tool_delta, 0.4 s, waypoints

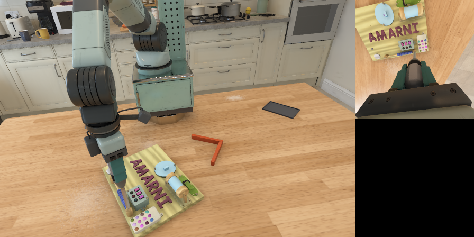R -173 384 377, -1 100 -1, 54 0 -84, 34. Camera 575, -4 54 84, 100 7 0

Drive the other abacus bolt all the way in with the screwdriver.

R499499501500500500467
